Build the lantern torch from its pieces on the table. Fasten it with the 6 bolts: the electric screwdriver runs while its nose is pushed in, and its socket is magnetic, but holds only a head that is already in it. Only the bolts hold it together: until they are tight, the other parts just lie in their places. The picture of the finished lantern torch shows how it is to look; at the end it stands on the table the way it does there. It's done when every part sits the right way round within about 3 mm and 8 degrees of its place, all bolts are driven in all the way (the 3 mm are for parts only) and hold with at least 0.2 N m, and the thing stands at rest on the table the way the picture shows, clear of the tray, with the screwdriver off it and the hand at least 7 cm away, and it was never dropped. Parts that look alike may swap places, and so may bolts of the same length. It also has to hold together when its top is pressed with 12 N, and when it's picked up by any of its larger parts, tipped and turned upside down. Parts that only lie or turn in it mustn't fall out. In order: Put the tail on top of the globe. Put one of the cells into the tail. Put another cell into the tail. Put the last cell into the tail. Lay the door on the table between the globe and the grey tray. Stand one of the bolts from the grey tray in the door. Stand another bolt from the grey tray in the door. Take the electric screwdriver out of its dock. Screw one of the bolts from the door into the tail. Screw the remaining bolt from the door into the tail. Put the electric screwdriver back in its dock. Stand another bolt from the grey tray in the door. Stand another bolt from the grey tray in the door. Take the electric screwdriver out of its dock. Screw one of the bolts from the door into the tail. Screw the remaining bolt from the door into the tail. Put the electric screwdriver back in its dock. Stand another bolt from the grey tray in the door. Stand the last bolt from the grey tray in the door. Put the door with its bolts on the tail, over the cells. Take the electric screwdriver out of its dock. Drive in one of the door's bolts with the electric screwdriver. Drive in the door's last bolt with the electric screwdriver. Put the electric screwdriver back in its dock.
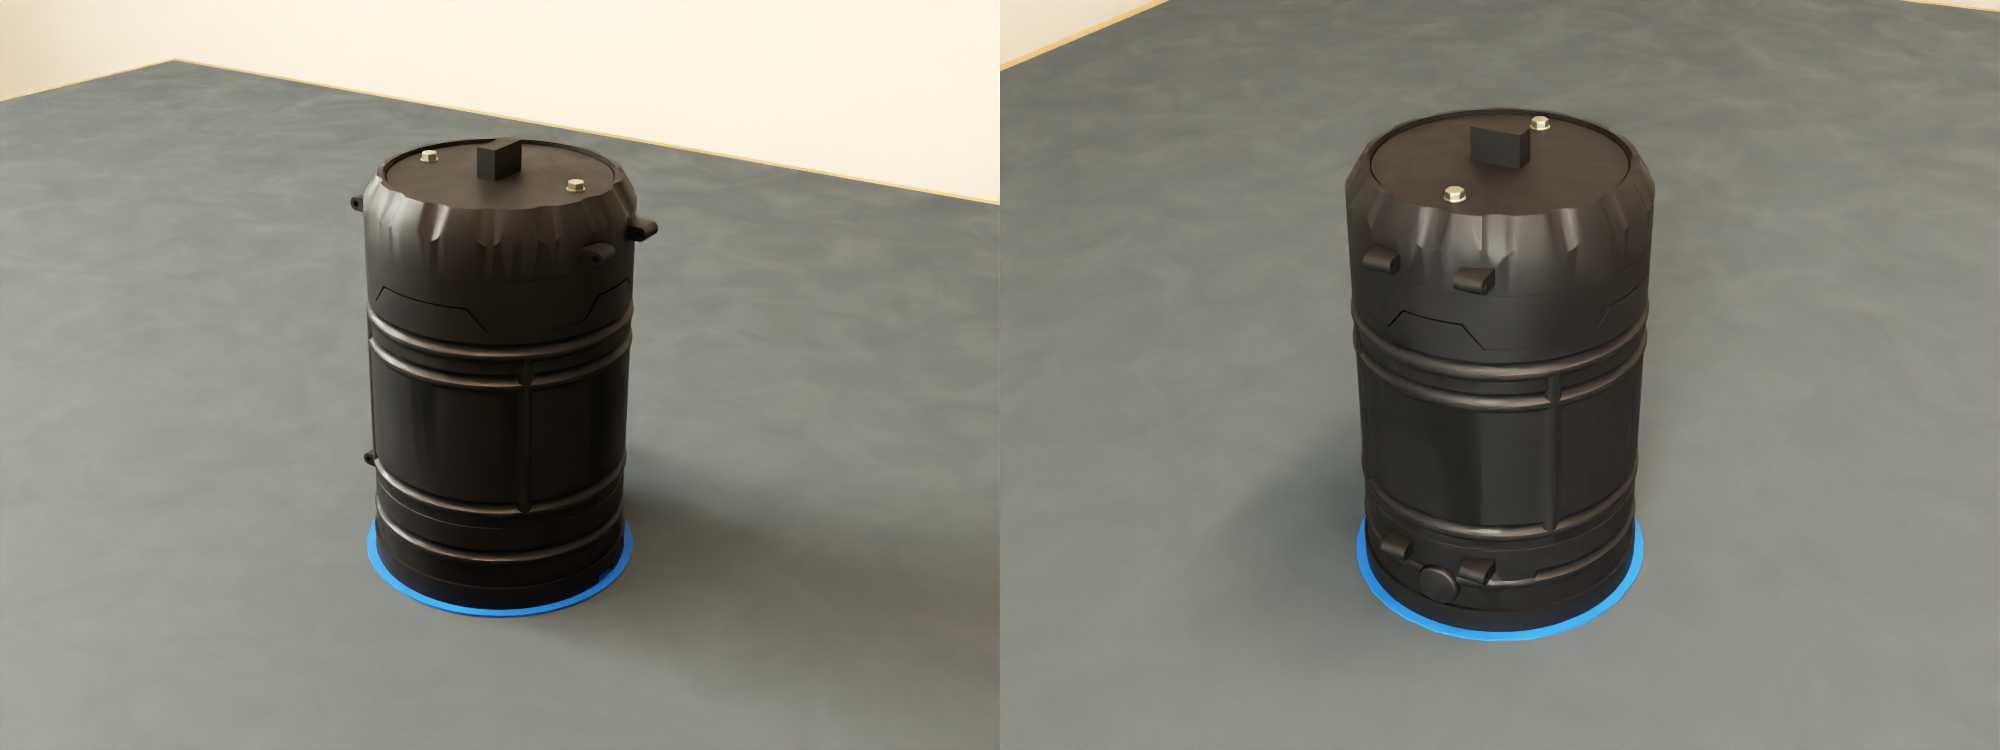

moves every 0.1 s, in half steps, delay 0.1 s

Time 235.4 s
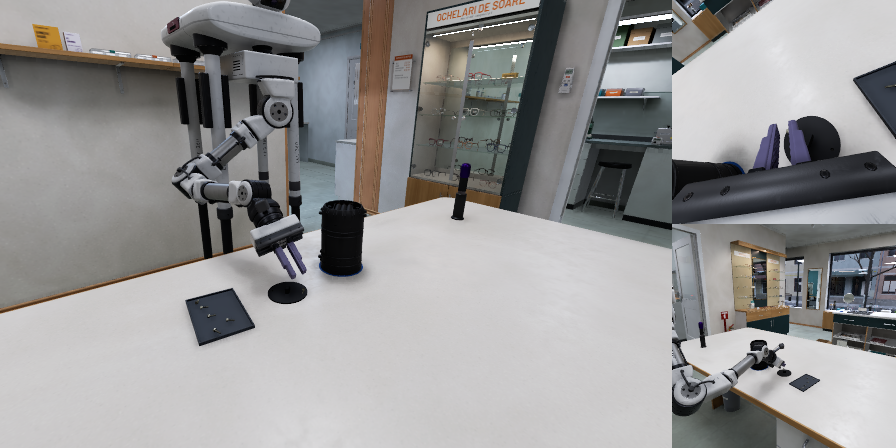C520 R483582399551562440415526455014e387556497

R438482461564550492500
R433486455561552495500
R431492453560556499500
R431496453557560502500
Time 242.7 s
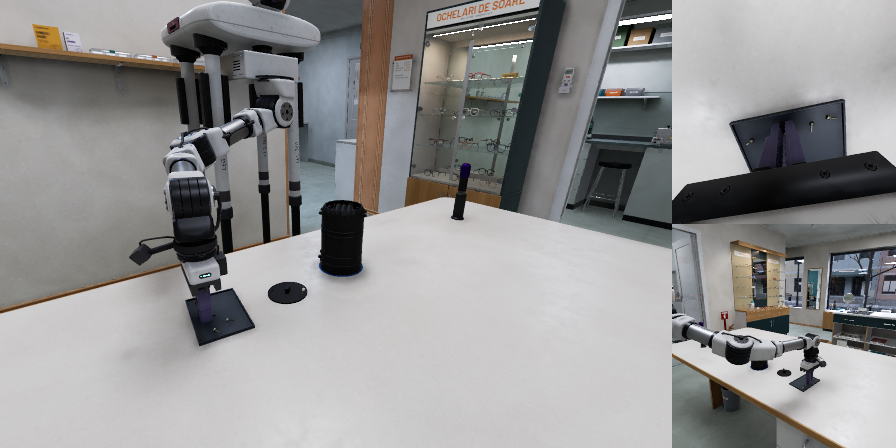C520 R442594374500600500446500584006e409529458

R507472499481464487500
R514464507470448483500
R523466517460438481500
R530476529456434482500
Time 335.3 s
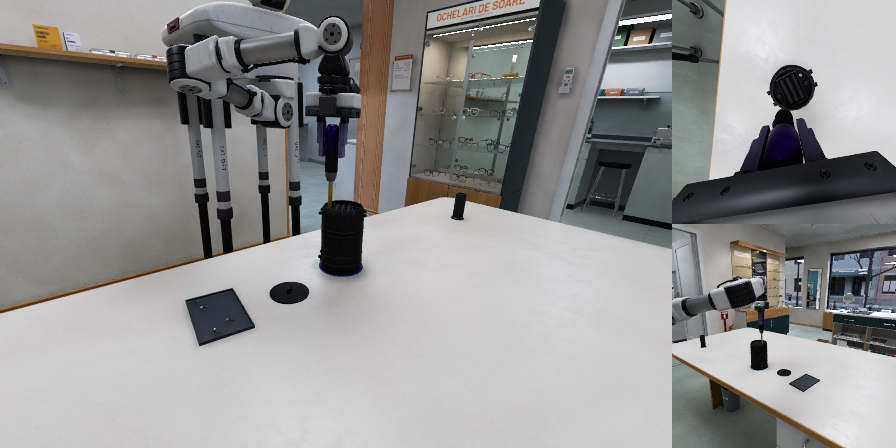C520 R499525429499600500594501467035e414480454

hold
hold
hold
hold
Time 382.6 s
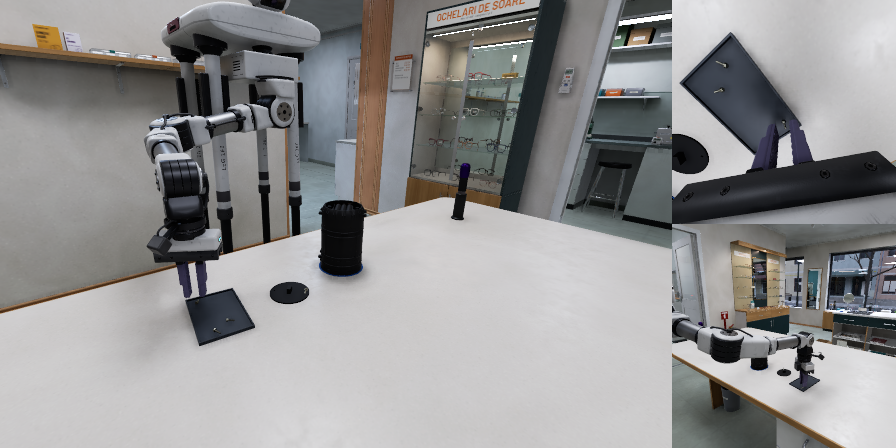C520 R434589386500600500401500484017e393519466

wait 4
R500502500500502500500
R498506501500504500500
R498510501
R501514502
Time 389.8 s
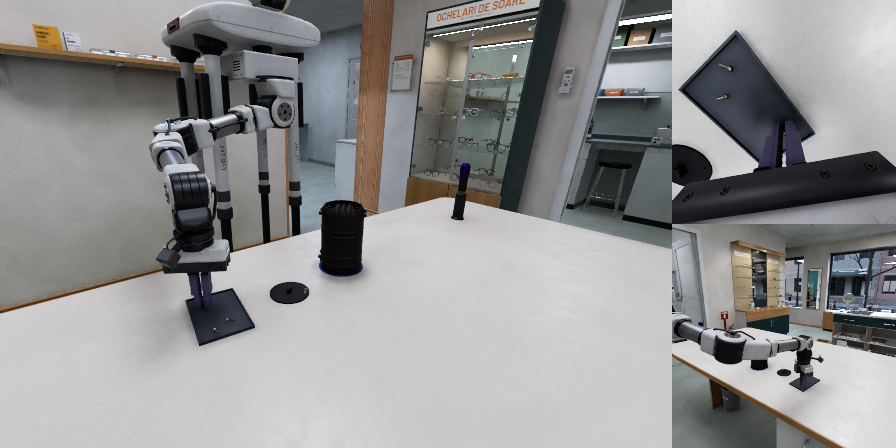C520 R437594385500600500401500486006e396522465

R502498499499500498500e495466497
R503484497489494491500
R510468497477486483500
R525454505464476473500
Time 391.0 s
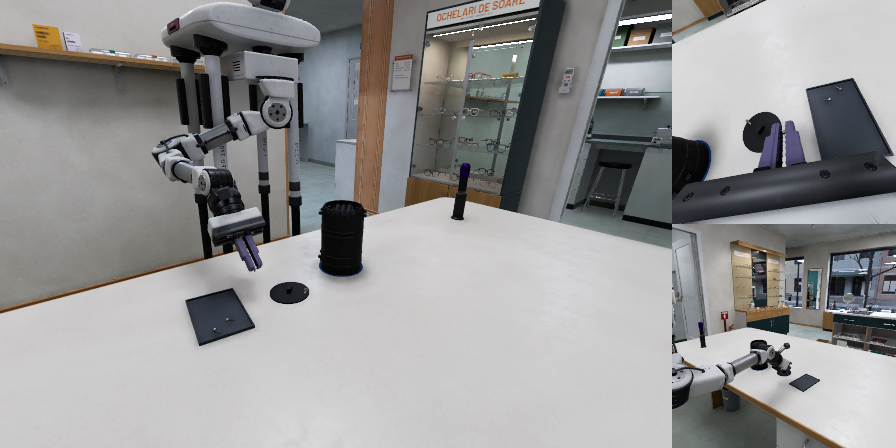C520 R464579398553559438421507439006e373538501

R539550503472492492500
R522556492e532550510
R511546491
R503526495
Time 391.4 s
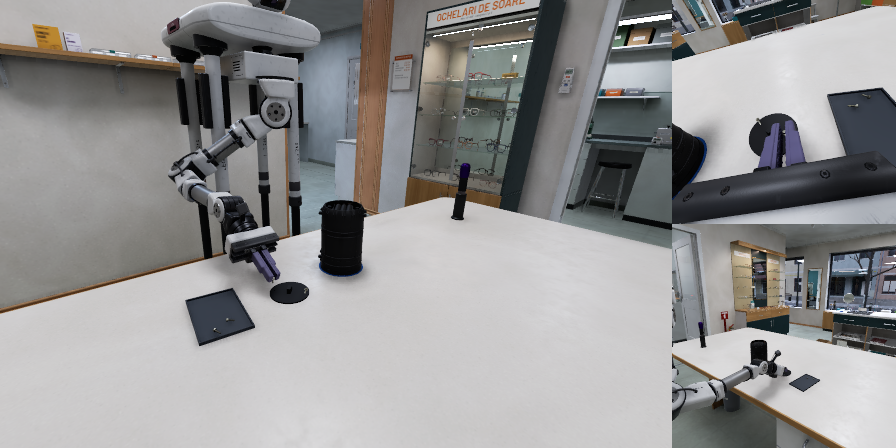C520 R471587399559544432424500435006e379554510

hold
hold
R500500500
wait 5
R500500500499500498500
hold
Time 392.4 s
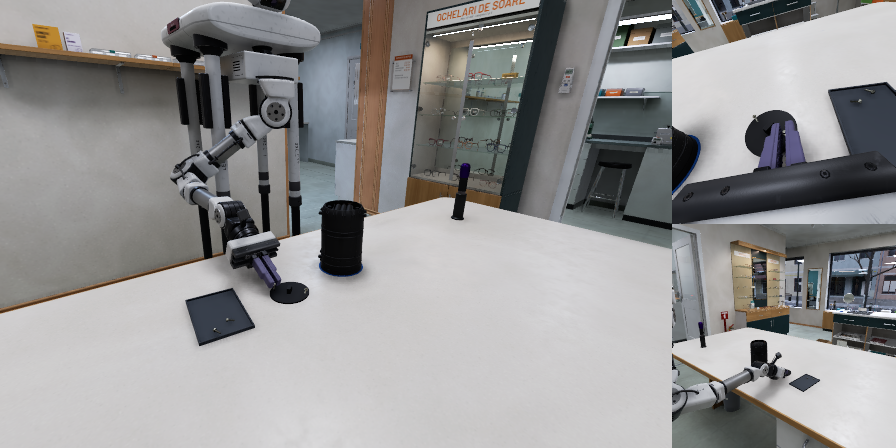C520 R471589398559544432424500435006e381556509

hold
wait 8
R500502503
R501506504
R500508503
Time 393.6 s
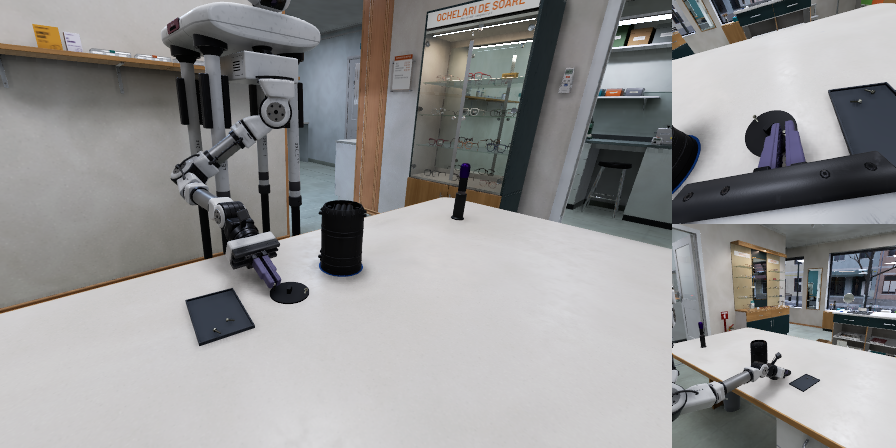C520 R471589399559543432424500435006e381556510

R500506500
R500504497
hold
R502502499
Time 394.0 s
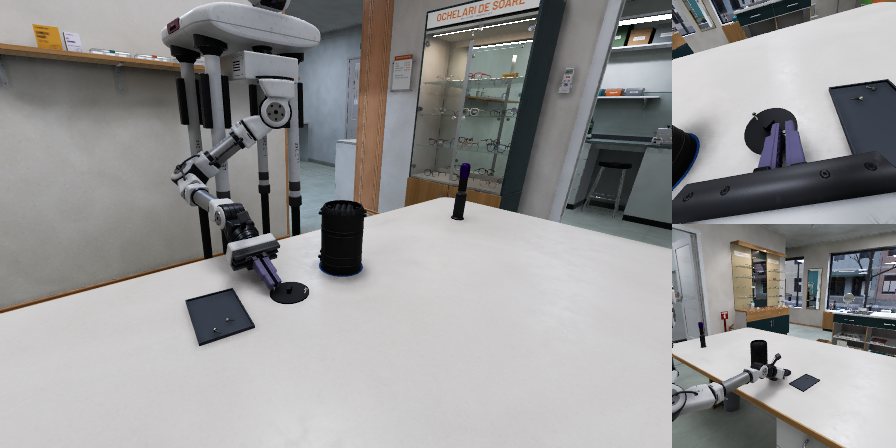C520 R471590399559543432424500435006e381556510

R502502499
R503502497
R502502496
hold
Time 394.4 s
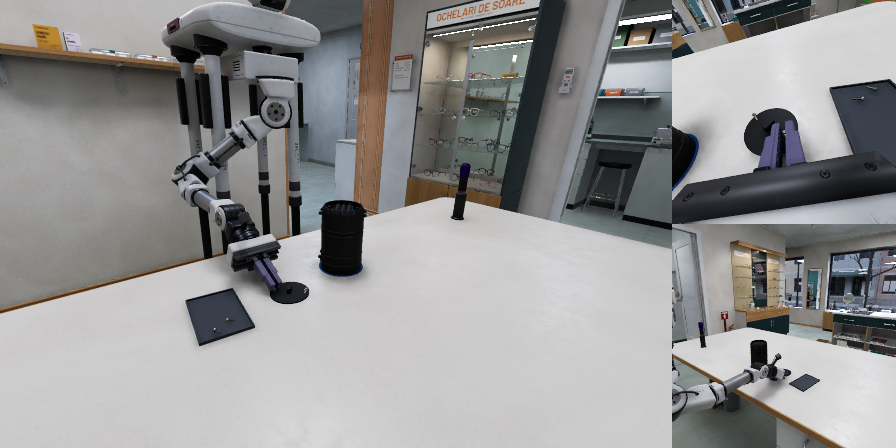C520 R472591398559543432424500435006e381556510

R500500497
R502500499
R500502500
hold
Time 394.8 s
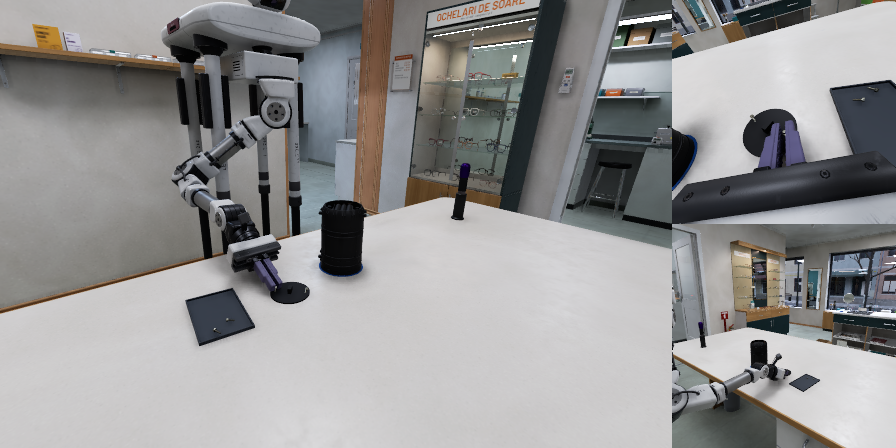C520 R472591398559543432424500435006e381557509

hold
R500500500
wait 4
R500500500500500500508
hold
hold
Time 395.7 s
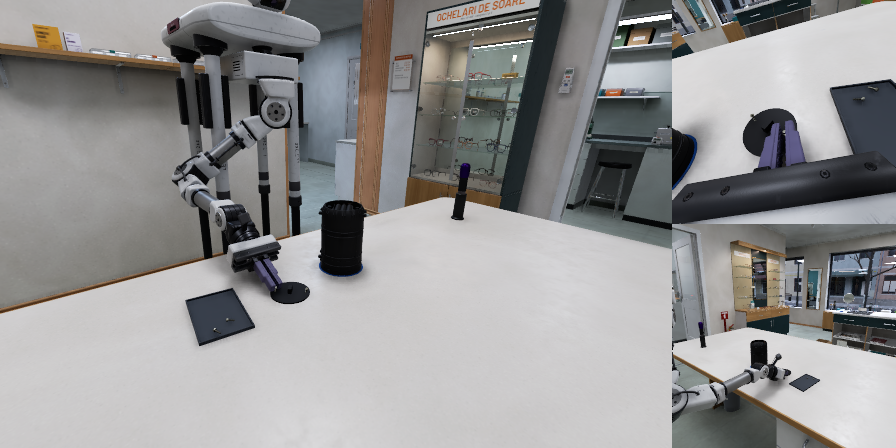C520 R472591398559543432424500435006e382557509

hold
hold
hold
hold
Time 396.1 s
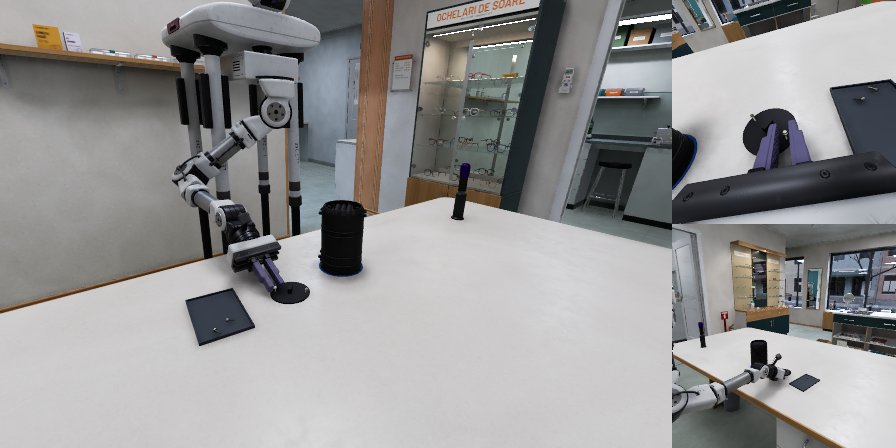C520 R472591398559543432424500435014e382557509

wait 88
R498496501
R495480507500498506500
R489458512499496511500
R491430518497492518500
R500408521497488524500
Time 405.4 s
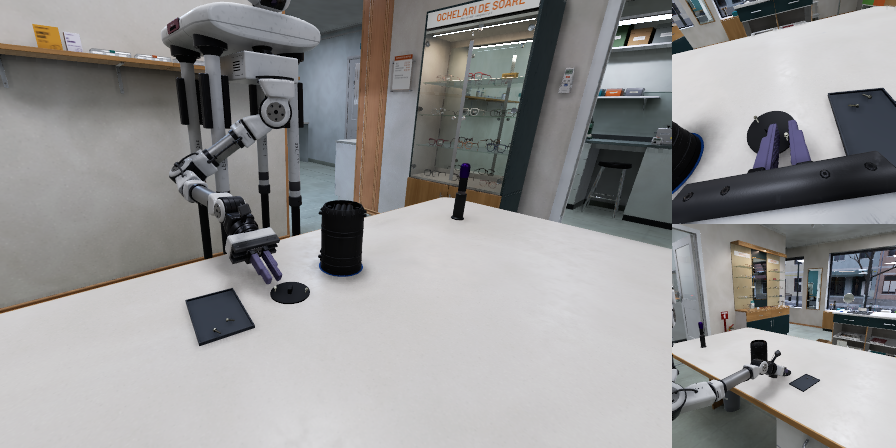C520 R470585400558546432425496433014e380554509

R509396523496486527500e465416462
R518394524495484528500
R525394526495484528500
R533398530496482529500
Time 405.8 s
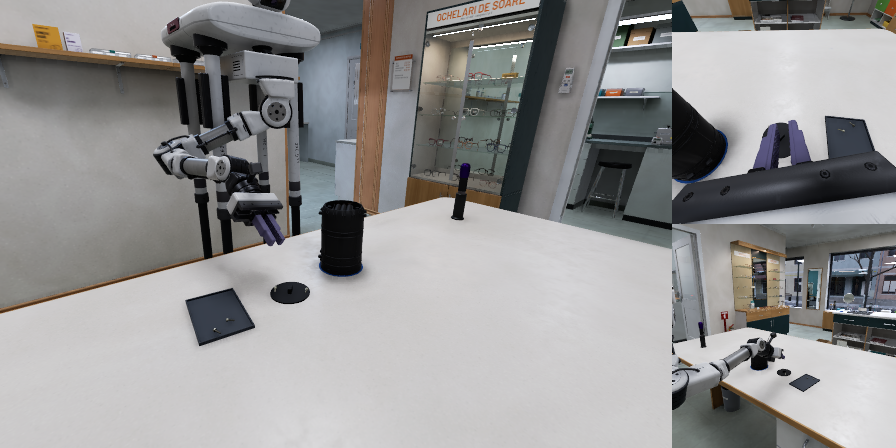C520 R472564405555554436435480427014e373539503

R544408539498482531500
R557420551498480531500
R569436562496478529500
R580450569496478529500e536412425
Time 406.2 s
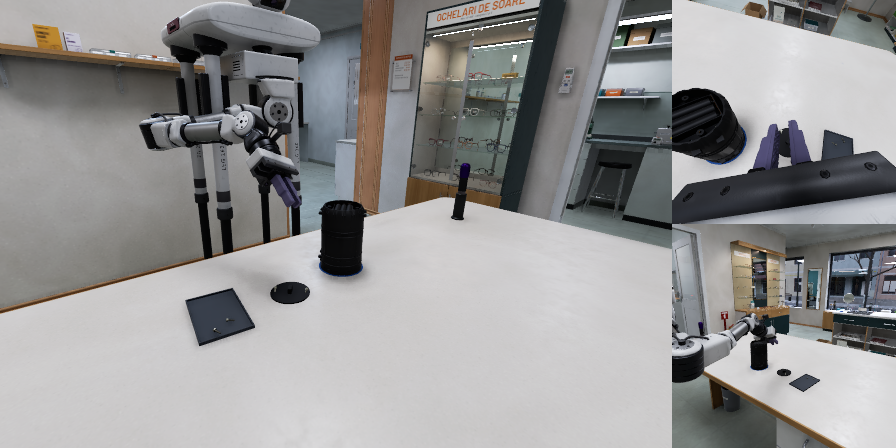C520 R482547414550565442451466420014e372520491

R585464572498478528500
R586474574499478527500
R585486578501478526500
R583490579499478524500
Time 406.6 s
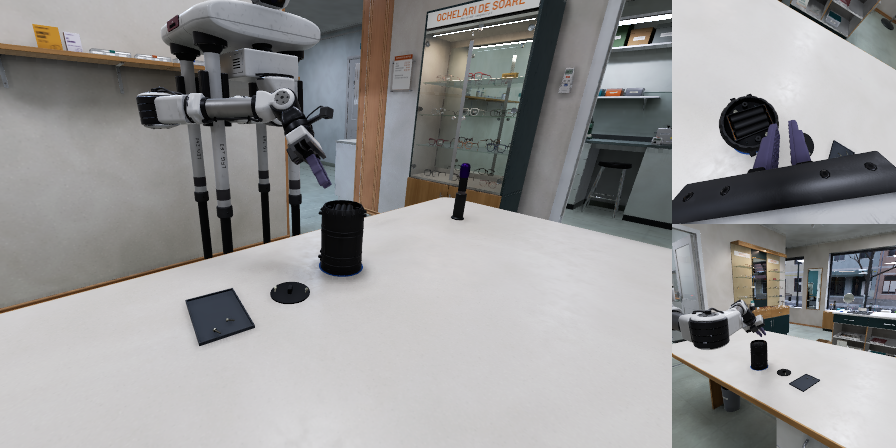C520 R499540429545573448472457414014e381504475

R584492581499478524500
R585492578499478524500
R589494577501476523500e619442436
R588496575501476523500
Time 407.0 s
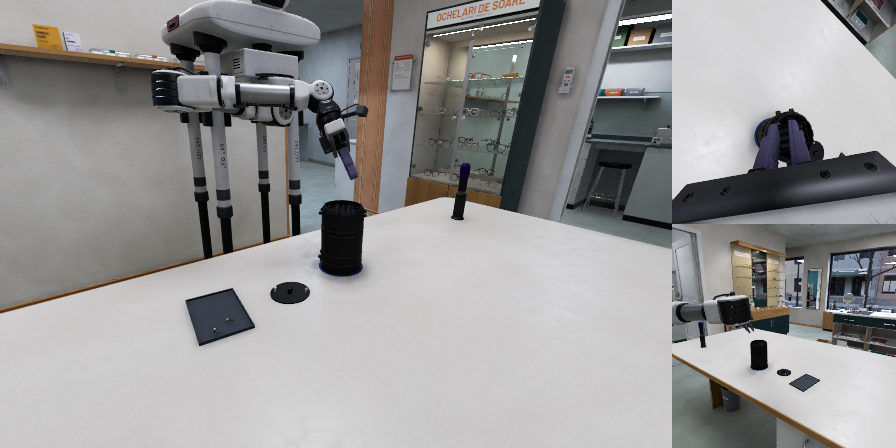C520 R518538447538581456496453412014e407489456

R588494575503476521500
R588490575503476521500
R589492577503476521500
R590494578501476520500
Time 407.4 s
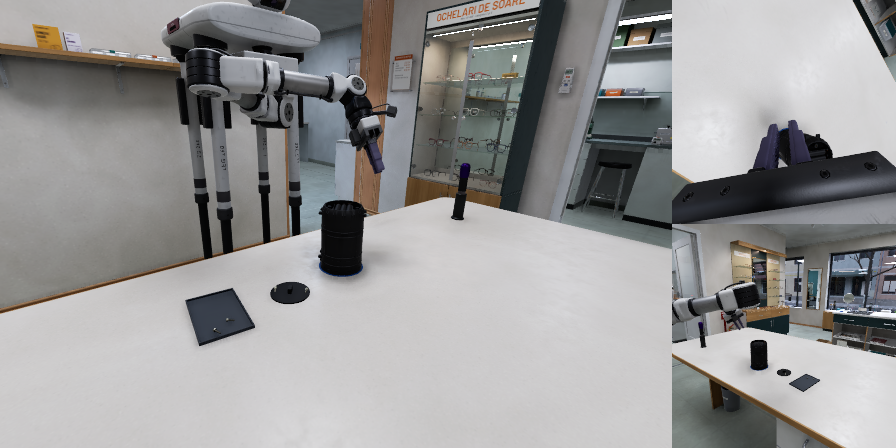C520 R536537462532587463518456412014e434480448

R589494579503476519500
R589492579504474517500
R589492579504474517500
R590494578504474517500
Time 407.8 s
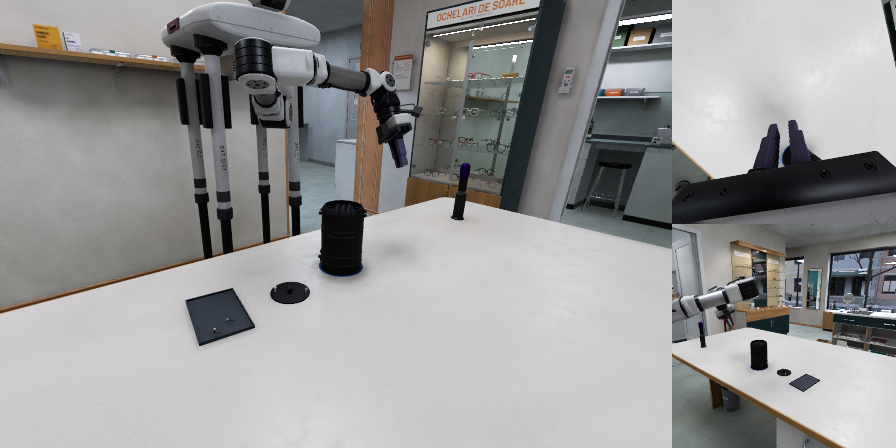C520 R554536478526592470539461416014e461476449

R587494578504474517500
R586492576504472517500
R585490578506472516500
R586490579507474515500
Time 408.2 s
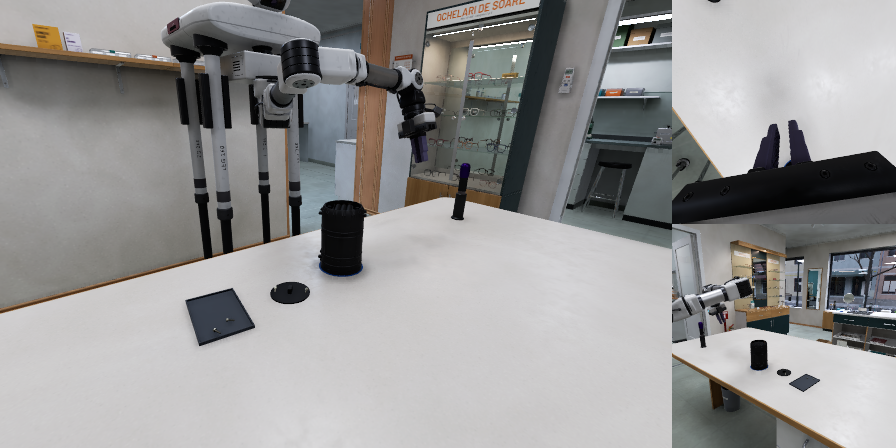C520 R570534492520595476556469423014e480475454

R587490578507474515500
R587492578507472515500e602518561
R586494579506472513500
R582496580508472512500
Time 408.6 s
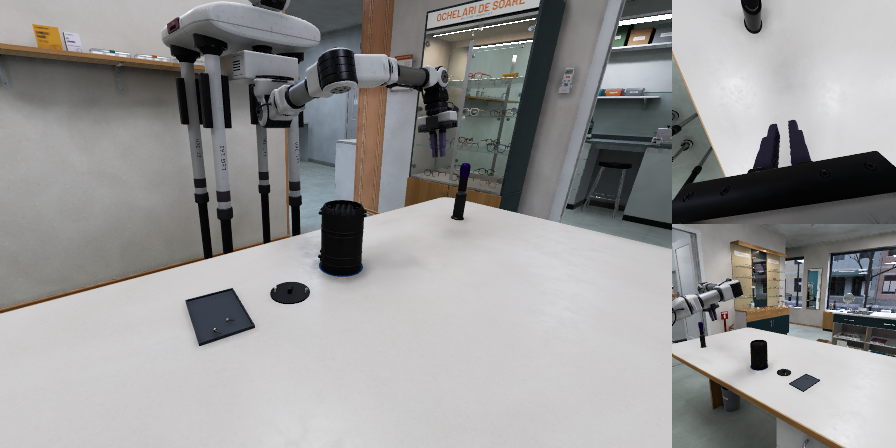C520 R590532510512598485575481436014e507478469

R583492582509472511500
R584490581509472511500
R587488578509472511500
R588488575509472511540
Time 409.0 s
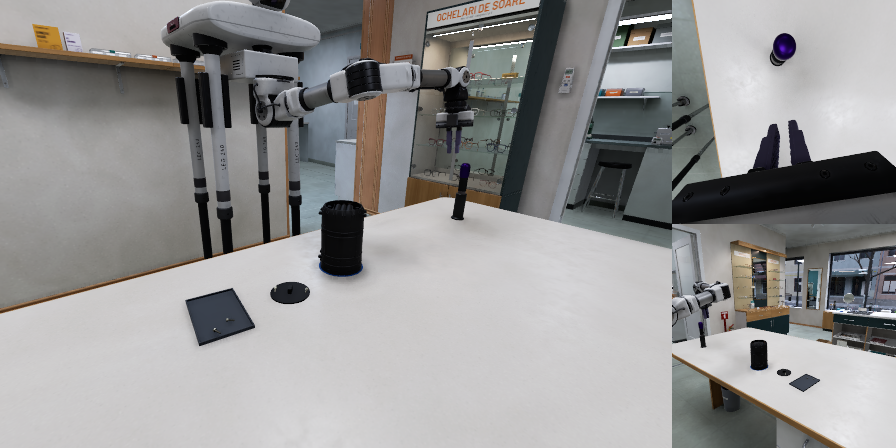C520 R607530527505600493587492451014e524481488

R584496571511474509540
R576510564509476508540
R551538541505484503540
R524566516
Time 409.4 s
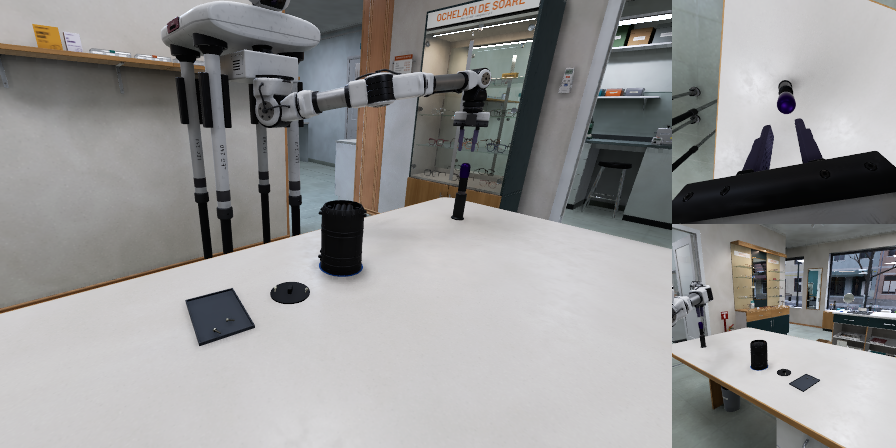C520 R621532540499600500594501466046e536486513

R507582499499498498500
R502584499
R501576502
R500566500
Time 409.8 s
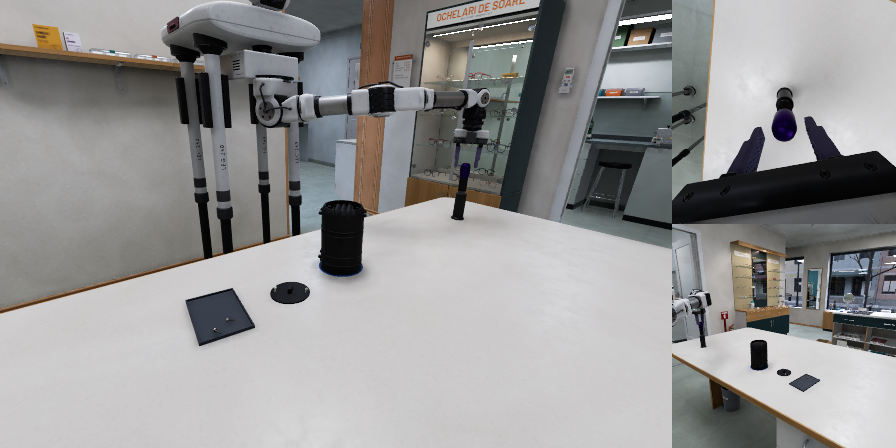C520 R622549540500600499594500467057e536494512

R501554502
R500548500
R500532500
hold
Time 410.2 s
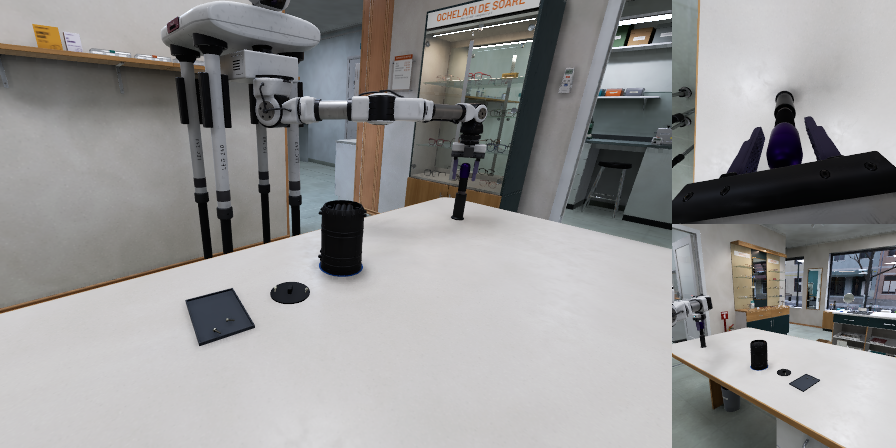C520 R622559540500600500594500467057e536499511

hold
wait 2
R501500502500500500460
R501500502500500500460
R500500500500500500460
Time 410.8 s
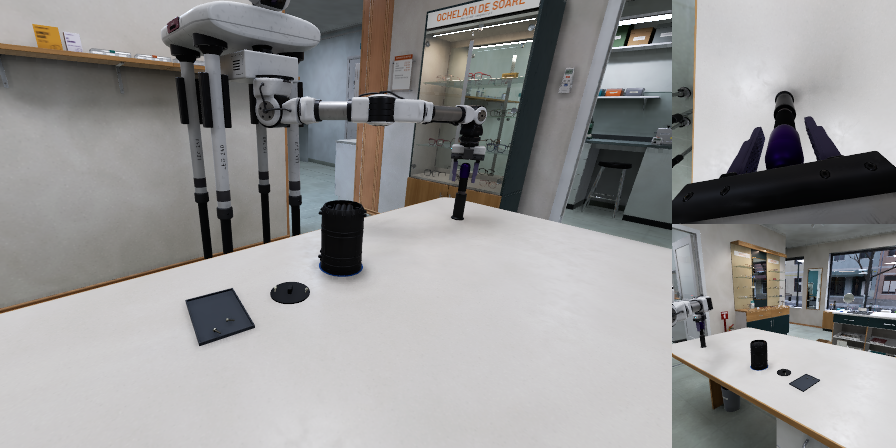C520 R622559540500600500594500467057e536499511

R500500500500500500460
R500500500500500500465
hold
hold
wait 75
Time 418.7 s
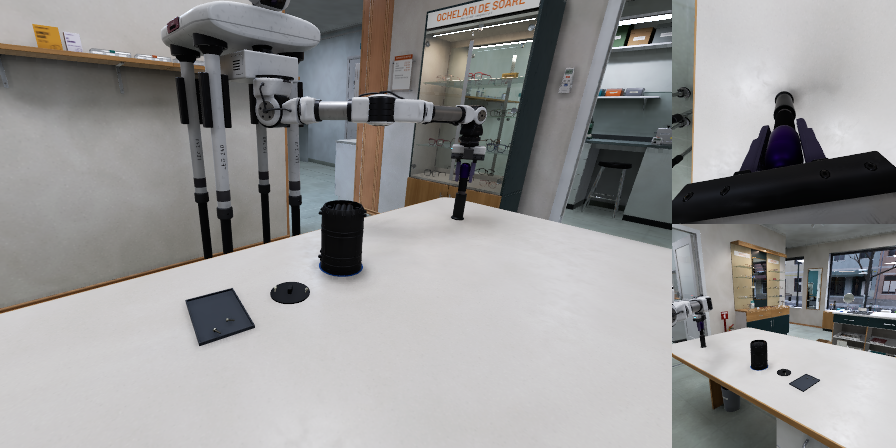C520 R622559540500600500594500467036e536499511

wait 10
R499496498
R499478498
R497452497
R499418498
R499400498
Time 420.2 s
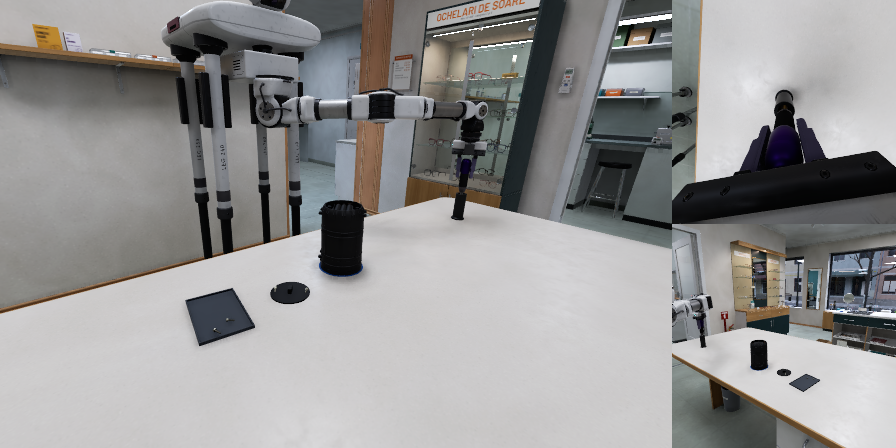C520 R622553539500600500594500467036e536497511

R497390500
R495392497500504500500
R484392485501514502500
R474392472501524502500
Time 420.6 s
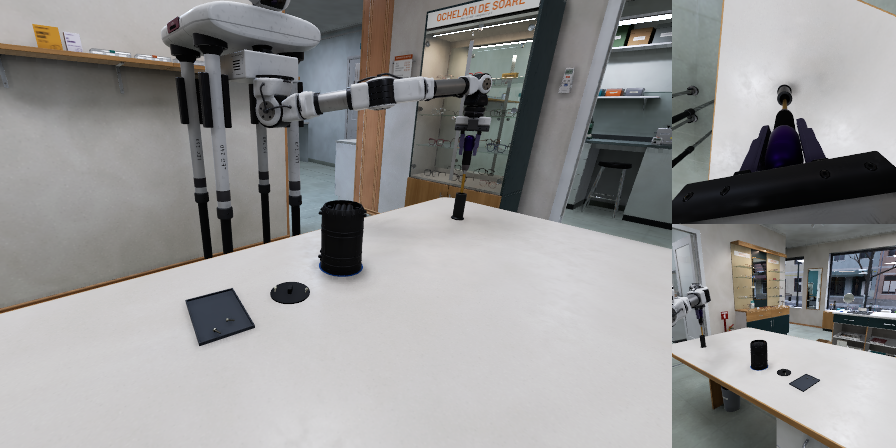C520 R621531539500600500594500465036e535486513

R464400457500528500500
R454412450501530502500
R440432438501530502500
R425450430501532502500
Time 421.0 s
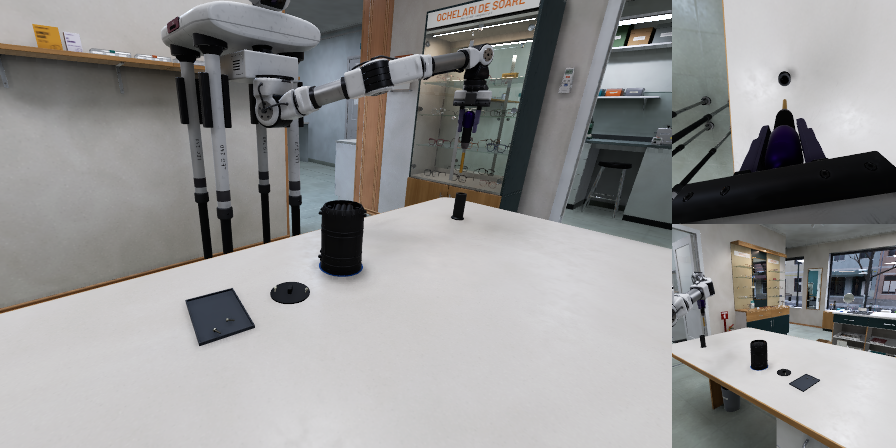C520 R612511529499600501584501445036e528474501

R418468425501532502500
R418480423503530503500
R418488423503528503500
R417492424501528502500
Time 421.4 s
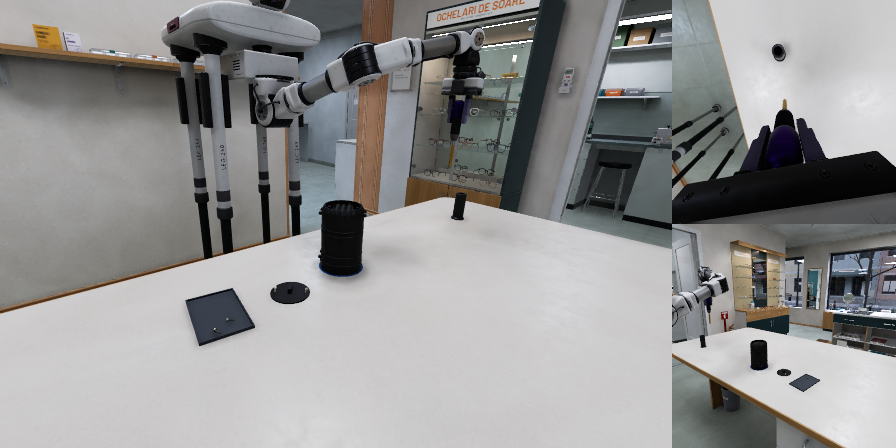C520 R595506513499600502570502429036e514470480

R414496421500528503500
R416496419500528503500
R417498418501528502500e416504435
R417498418501528502500
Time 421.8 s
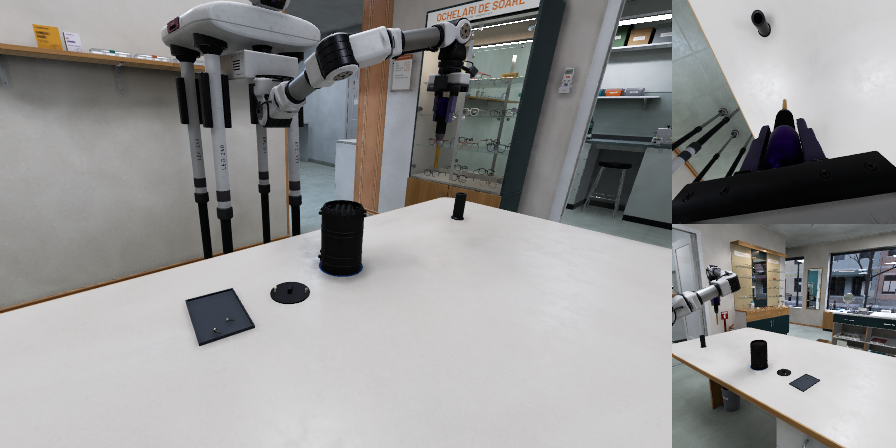C520 R580505499499600502557502418036e501469468

R416500417503528503500
R417498418501526504500
R417498421500526503500
R418498420500528503500
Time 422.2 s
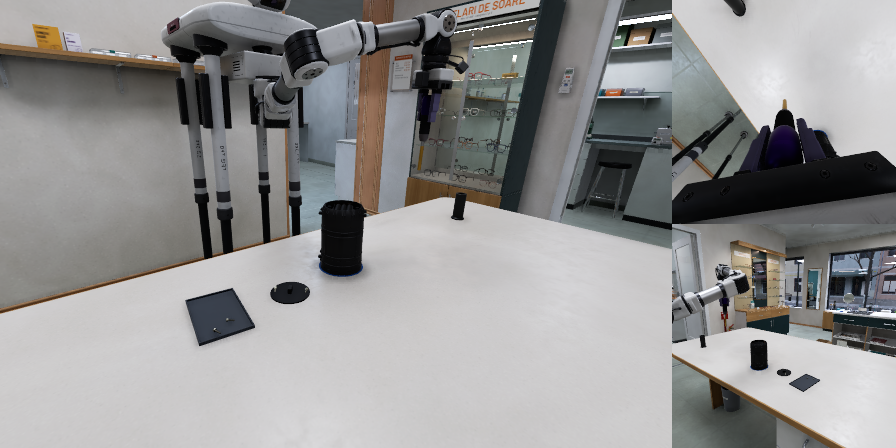C520 R561505481497600503538504407036e478470456

R418500420501528502500
R418500420501528502500
R417500418500526503500
R417498418500526503500
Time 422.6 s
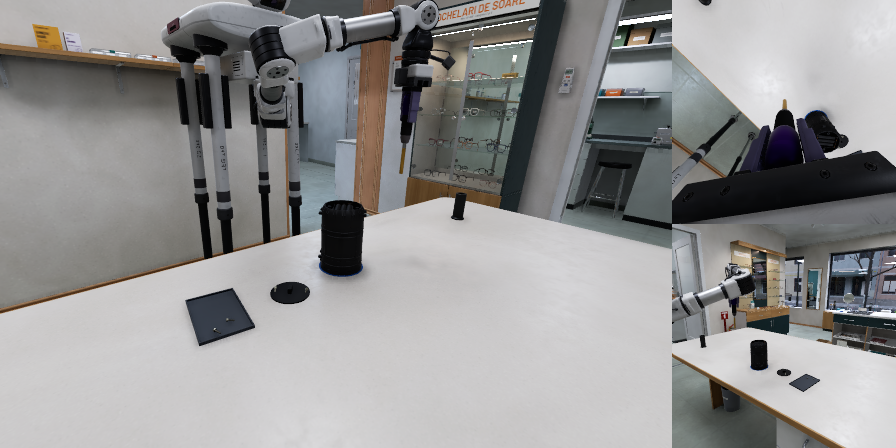C520 R547505466497600504521504402036e464470451

R416496419500528503500
R414496421500528503500
R414496421500528503500
R417498421500526503500
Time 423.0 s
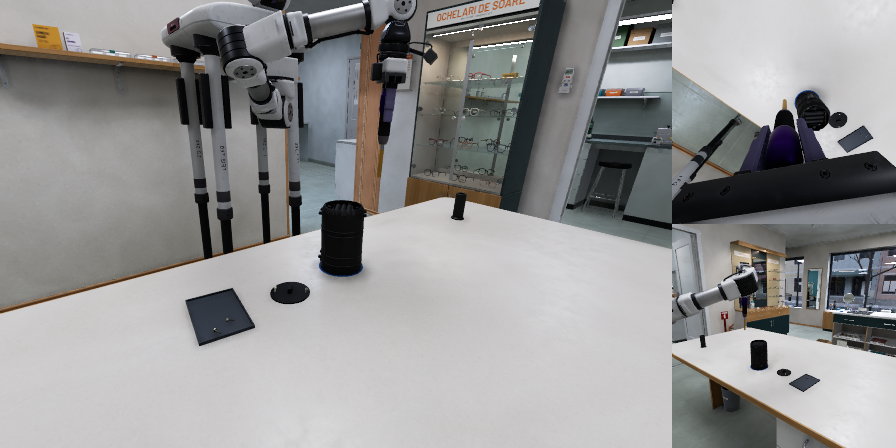C520 R530505450496600505502505400036e446471450

R420498421500526503500
R421500423500526503500
R420500421500528503500e440482519
R418500420500528503500
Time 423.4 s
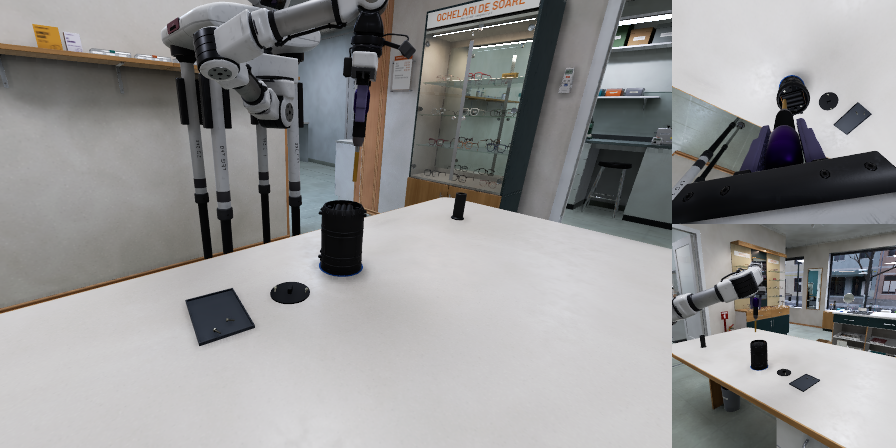C520 R511506432496600506480505402036e429471452

R417500421500528503500
R418508423500528503500
R418520423498530504500
R421534423498532504500
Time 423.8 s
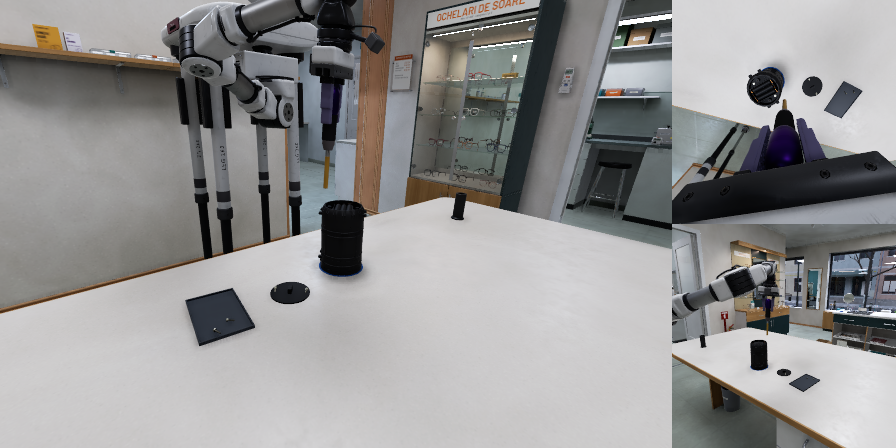C520 R496507417495600507463504407036e422471454

R426550429498534504500
R436568437500534503500
R450588453498532504500
R463600466497528503500
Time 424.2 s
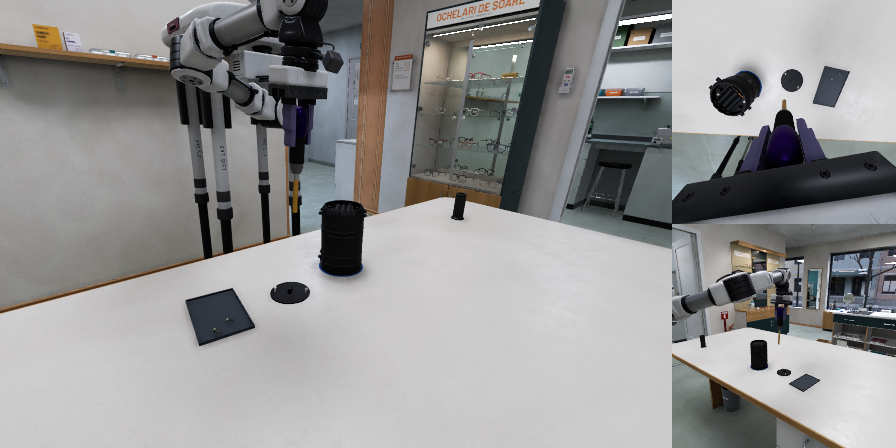C520 R482518403494600508442503418035e416475455

R472606476497526503500
R476604481500526503500
R483598486500522503500
R487586490498514501500
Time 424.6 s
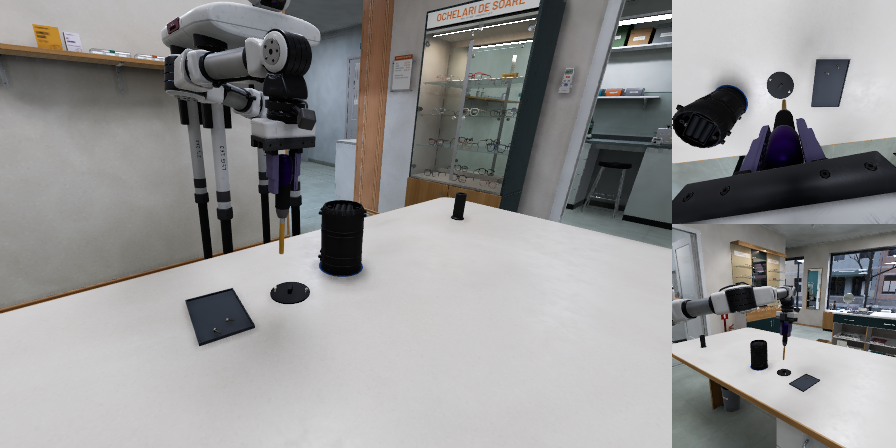C520 R476543398493599508427501432035e412487454

R492568497500506500500
R496548501500502500500
R498524501
hold
